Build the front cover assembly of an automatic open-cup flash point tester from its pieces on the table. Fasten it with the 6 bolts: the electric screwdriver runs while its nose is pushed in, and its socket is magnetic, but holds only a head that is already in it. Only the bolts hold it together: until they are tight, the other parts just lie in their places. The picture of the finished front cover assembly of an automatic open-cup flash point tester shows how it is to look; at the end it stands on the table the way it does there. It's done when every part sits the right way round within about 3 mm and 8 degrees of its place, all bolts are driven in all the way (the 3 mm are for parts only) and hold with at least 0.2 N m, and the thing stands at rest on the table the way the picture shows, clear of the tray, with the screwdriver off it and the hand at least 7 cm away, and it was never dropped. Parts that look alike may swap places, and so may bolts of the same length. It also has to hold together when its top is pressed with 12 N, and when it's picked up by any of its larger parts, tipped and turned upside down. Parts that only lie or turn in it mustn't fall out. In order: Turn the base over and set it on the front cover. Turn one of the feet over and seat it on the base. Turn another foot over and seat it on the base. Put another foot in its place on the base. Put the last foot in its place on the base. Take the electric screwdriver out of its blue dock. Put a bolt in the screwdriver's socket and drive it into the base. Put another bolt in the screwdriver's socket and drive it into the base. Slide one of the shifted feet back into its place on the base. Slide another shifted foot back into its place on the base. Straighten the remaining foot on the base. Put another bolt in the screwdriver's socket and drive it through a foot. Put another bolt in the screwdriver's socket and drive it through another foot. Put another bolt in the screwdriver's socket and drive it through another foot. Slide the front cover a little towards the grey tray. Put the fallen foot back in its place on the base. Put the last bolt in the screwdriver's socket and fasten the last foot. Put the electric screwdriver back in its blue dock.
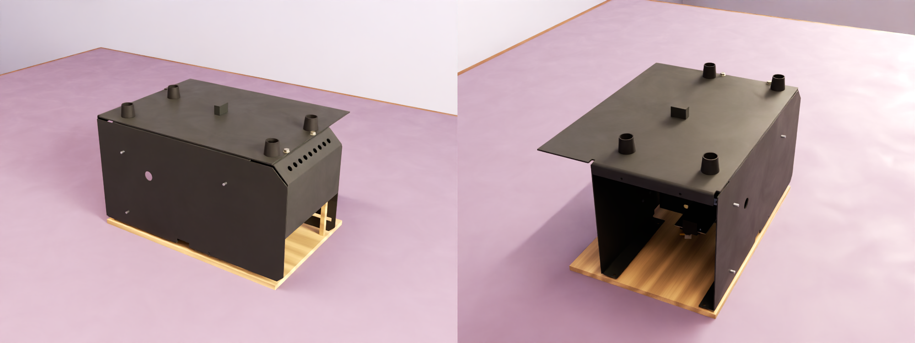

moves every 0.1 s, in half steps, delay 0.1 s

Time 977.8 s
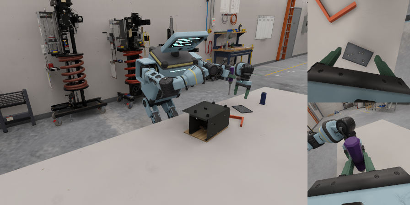C520 R639578583585538536539500408029e520582552 L667625606487599496466500594100e668587684

L513518514507500483500
L504508508504500491500
hold
L500500500
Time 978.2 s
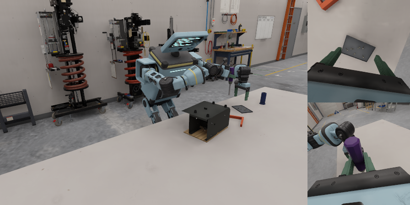C520 R639578583585538536539500408029e520582552 L669629609500600500466500594100e668587685

hold
L500500500
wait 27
L500502500500502500470
L502506501500506500500
L505512503501512498460
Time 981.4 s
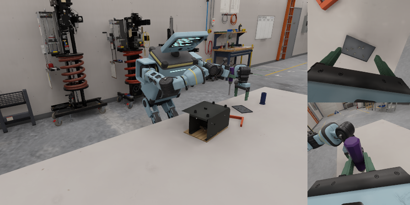C520 R639578583585538536539500408029e520582552 L669629609500600500466500594095e668588685

L509520504501520498460
L513526506501528498460
L514532507499530497460
L514534505499532497473
